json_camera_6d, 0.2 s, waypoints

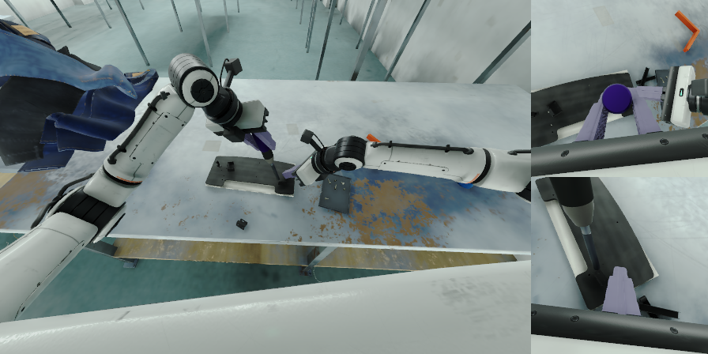R 76 -10 622, -43 17 89, 67 -60 43, 0. L -2 -91 504, 42 23 88, 90 3 -44, 37. Base. Head -6 54. Camera 528, 0 -59 -81
{"right": {"position": [0.076, -0.010, 0.622], "rotation": [-0.604, -0.784, -0.144, 0.673, -0.599, 0.435], "gripper": 0.000}, "left": {"position": [-0.002, -0.091, 0.504], "rotation": [0.131, -0.973, 0.193, 0.896, 0.033, -0.442], "gripper": 0.037}, "base": [0.000, 0.000, 0.000], "head": [-0.105, 0.942]}

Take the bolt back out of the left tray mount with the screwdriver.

{"right": {"position": [0.078, -0.002, 0.630], "rotation": [-0.609, -0.783, -0.128, 0.674, -0.596, 0.437], "gripper": 0.000}, "left": {"position": [-0.002, -0.091, 0.505], "rotation": [0.130, -0.972, 0.193, 0.896, 0.032, -0.443], "gripper": 0.000}, "base": [0.000, 0.000, 0.000], "head": [-0.105, 0.942]}
